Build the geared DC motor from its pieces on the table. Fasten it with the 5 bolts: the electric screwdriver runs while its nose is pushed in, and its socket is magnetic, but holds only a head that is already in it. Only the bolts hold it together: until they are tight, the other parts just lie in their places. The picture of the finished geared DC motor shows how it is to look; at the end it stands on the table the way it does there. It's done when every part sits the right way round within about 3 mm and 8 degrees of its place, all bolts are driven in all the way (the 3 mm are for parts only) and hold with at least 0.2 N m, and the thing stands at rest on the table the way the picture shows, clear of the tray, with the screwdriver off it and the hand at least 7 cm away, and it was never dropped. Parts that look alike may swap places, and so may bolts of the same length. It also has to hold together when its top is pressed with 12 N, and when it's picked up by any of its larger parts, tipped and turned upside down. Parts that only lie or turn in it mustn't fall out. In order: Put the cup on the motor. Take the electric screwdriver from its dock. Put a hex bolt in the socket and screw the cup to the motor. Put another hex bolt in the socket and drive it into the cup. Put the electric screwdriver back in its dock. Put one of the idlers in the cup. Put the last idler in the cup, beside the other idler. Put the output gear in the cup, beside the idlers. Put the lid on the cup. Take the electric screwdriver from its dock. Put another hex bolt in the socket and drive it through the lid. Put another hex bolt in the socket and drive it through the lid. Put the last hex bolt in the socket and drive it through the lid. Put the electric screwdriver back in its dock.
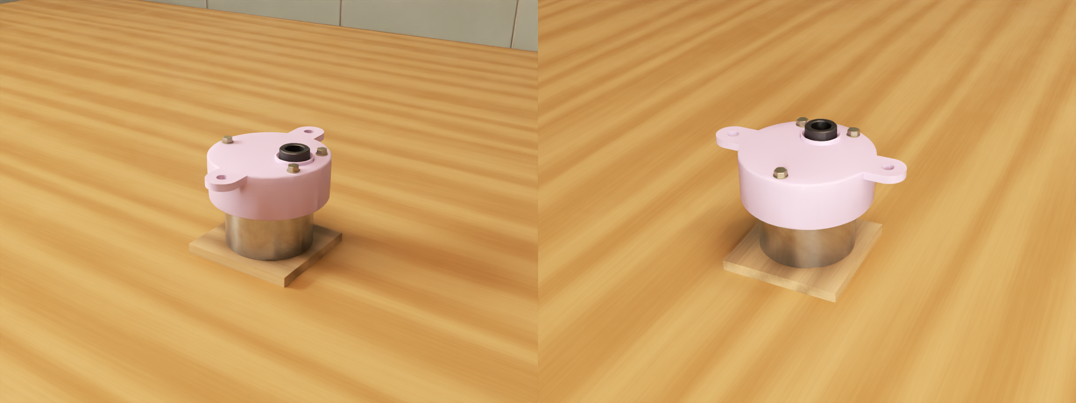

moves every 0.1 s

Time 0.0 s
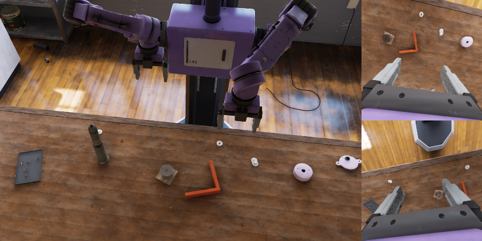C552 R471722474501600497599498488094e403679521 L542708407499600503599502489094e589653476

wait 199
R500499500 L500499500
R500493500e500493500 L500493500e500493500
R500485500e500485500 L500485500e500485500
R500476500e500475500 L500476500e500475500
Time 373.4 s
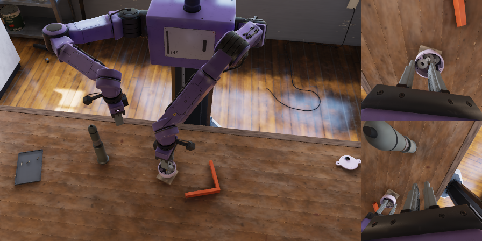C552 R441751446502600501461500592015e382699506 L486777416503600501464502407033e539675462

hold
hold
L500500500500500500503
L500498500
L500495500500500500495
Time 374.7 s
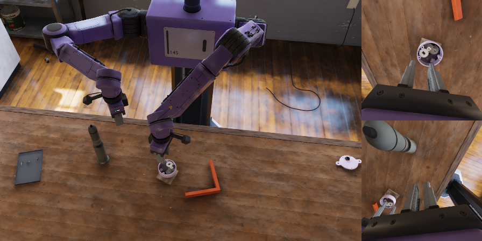C552 R441751446502600501460500592015e382699506 L482770418503600501464502407031e540672463

hold
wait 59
L502500500500499500497
L507500500500498500507
L517500500500496500500
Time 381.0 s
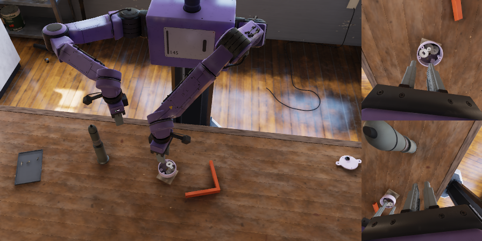C552 R440751446502600501461500592015e382699506 L482770418503600501465502406028e540672463

L530500500500493500500
L543500500500491500500
L554500500500488500500
L563500500500487500500
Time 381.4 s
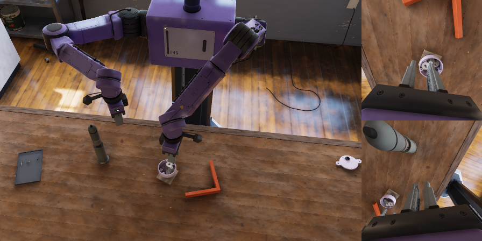C552 R440751446502600501460500592015e382699506 L494770418503600501473502404028e547667463

L567500500500485500500
L569500501501485500500
L569500501501485500500
L568501501501485500500
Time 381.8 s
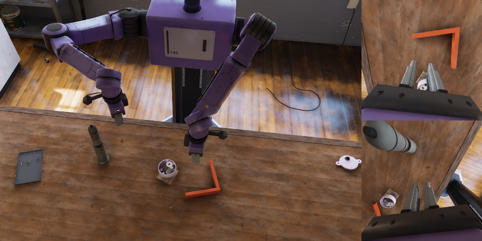C552 R441751446502600501460500592015e382699506 L516770418502600501489502401028e560659465

L567501500500485499500
L567500500500485499500
L568500501500485499500
L568500501501485500500
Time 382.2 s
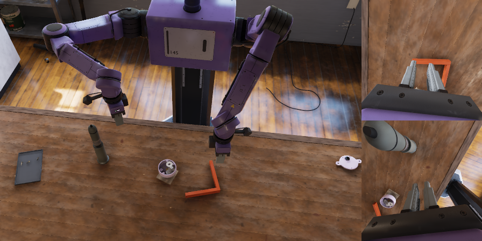C552 R440751446502600501460500592015e382699506 L538770418502600502506502400028e571655468

L569500501500485500500
L570500500500485499500
L569501500500485499500
L569500499501485499500
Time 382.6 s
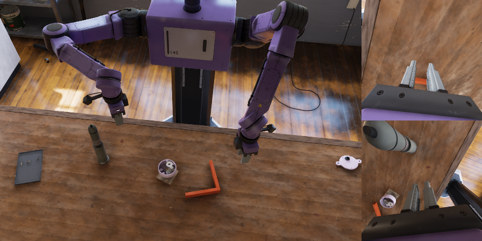C552 R441751446502600501460500592015e382699506 L560770418502600502523501403028e583653471

L568501500501485500500
L568501500500485500500
L568501501500485499500
L568500501500485499500
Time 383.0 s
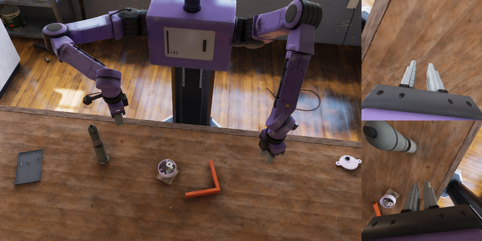C552 R441751446502600501460500592015e382699506 L582771418501600503539502408028e594654475

L568500501500485499500e531507512
L568500500500485499500
L568501501500485499500
L568500501500485499500
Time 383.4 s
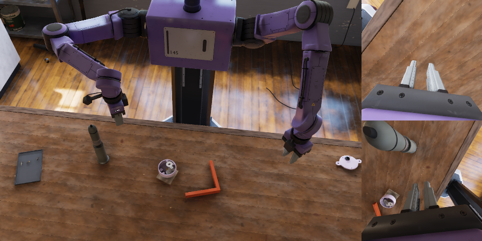C552 R441751446502600501461500592015e382699506 L604771418501600503554502416028e604656479

L568500501500485500500
L568499501500485500500
L568500501500485500500
L568500501500485499500
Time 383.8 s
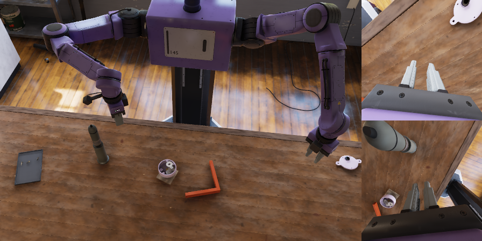C552 R441751446502600501461500592015e382699506 L626770419500600503567502426028e612661482

L568501500500485499500
L567503500500485499500
L565507500500485499500
L560512501500486500500
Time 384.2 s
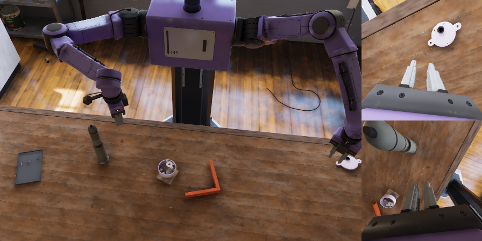C552 R441751446502600501461500592015e382699506 L647771419500600503579502438028e619668482

L551515500500488500500
L539516500500491499500
L525514500
L513510500500497499500
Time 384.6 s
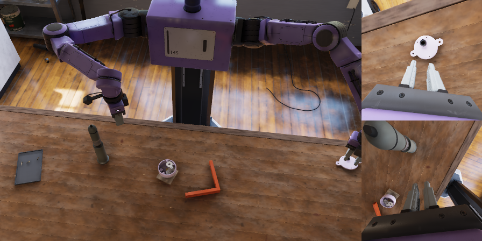C552 R441751446502600501460500592015e382699506 L662776419499600504585503448028e623677480

hold
hold
hold
L500500500
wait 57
L501501501499502500500
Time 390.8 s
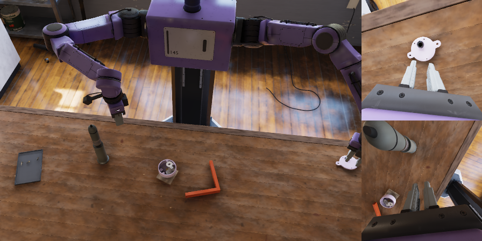C552 R441751446502600501460500592015e382699506 L663777419500600504586502449028e623679480

L501502502499505499500
L501503505499509499500
L501505508498513498500
L502506510498517497500
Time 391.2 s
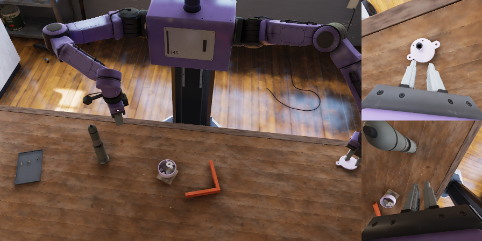C552 R441751446502600501461499592015e382699506 L663778420501600502582501442028e624678481

L502508512497521497500
L503508512498523496500e509497517
L503509513498524496500
L503509513498523495500
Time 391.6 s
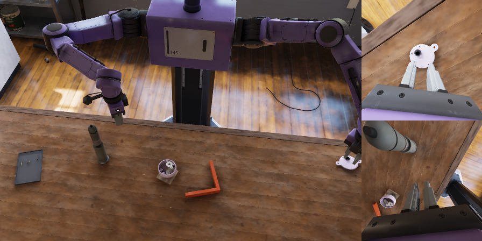C552 R441751446502600501460499592015e382699506 L664781424505600499565496424028e627677486

L503509513498523495500
L503509512498522495500
L503509511499521496500
L503510508499517496500
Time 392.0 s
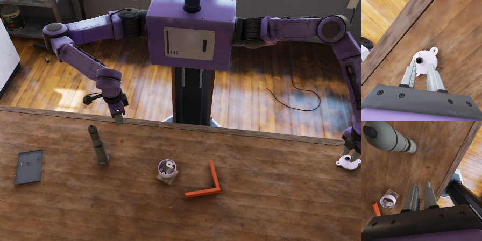C552 R441751446502600501460500592015e382699506 L665784427510599495544491411028e629677491

L502511507499513497500
L502511504
L501510502
L501508500
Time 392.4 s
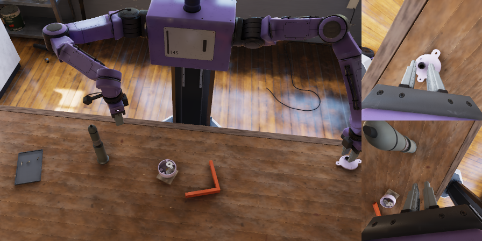C552 R441751446502600501460500592015e382699506 L666787429512599493533489406028e630678492

L501506499
hold
hold
hold
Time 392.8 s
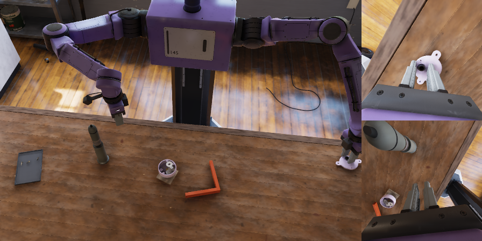C552 R441751446502600501461500592015e382699506 L666789429512599493533489406028e631679491

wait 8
L500500500500500500472
hold
hold
hold
hold
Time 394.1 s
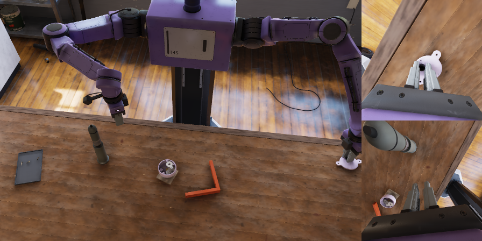C552 R441751446502600501460500592015e382699506 L666789429512599493533489406015e631679491

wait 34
L499496500
L499492500
L495483500501501500500
L489475500501502500500
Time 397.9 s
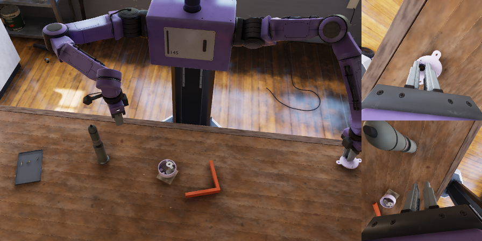C552 R441751446502600501461499592015e382699506 L666786429511599493533490406015e630678492

L478466499501503500500e483468500
L467462498501503500500
L456464497502504500500
L447469497502505501500
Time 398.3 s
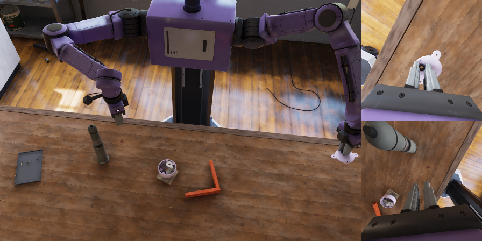C552 R441751446502600501461499592015e382699506 L655774428512599493529490405015e624667492

L441478497502505501500
L436486497502505501500
L433492496502505501500
L431495496502506501500
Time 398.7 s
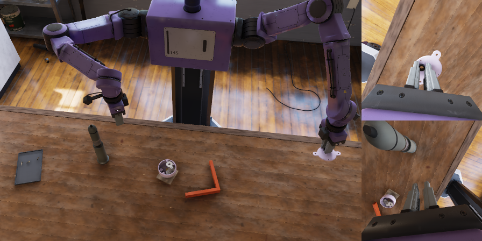C552 R441751446502600501461499592015e382699506 L635770427511599495524492403015e615657490

L431496495502506501500
L431497496502506501500
L431497496502506501500
L431497497502506501500
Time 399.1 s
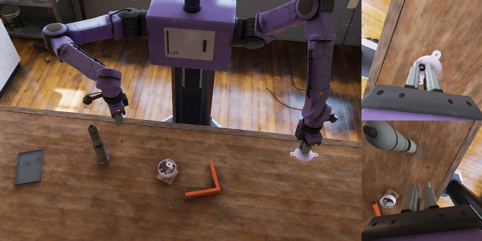C552 R441751446502600501461499592015e382699506 L613769425510599496517494402015e604651486

L432497497502506501500
L432498496502505501500
L432498496501505501500
L432498495501505501500
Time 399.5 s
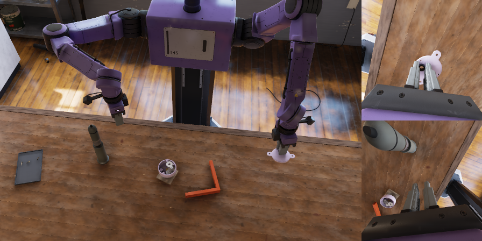C552 R441751446502600501461499592015e382699506 L591768424510599497512496401015e593648481

L432497495501506501500
L432497495502506501500
L432496495502506501500e472501489
L431496495502505502500
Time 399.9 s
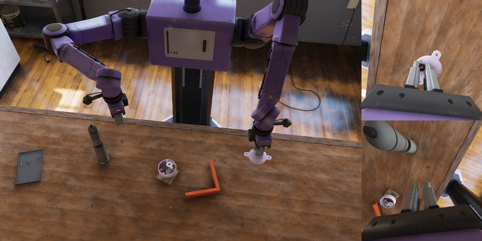C552 R441751446502600501461499592015e382699506 L569767422510600499505498400015e582647478

L431496495501506502500
L431497495501506502500
L432497496501506501500
L432497496501505501500
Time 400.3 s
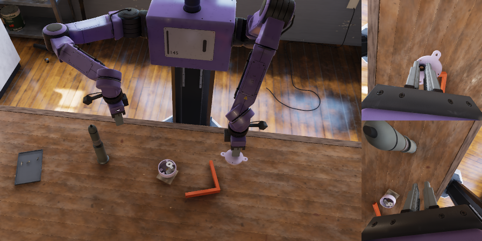C552 R441751446502600501460499592015e382699506 L547766421508600500499500400015e572649474

L432497496501505501500
L431497496501505501500
L431497496502506501500
L431496495502506502500
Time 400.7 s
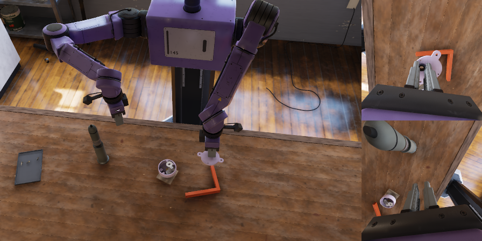C552 R441751446502600501460499592015e382699506 L525765420508600501493502400015e560652471

L432497495501506502500
L432497495501505502500
L432498496501505501500
L432497496501505501500
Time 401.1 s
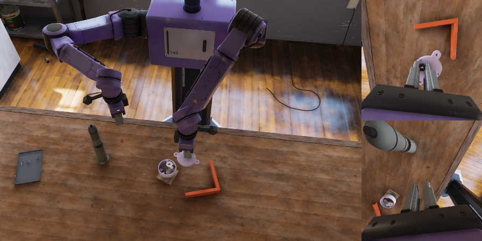C552 R441751446502600501460500592015e382699506 L503764418507600502487503401015e549659468

L436499497501506501500e471529490
L442501497501505501500e479532487
L455506498501504501500e487532485
L468510498e492529487
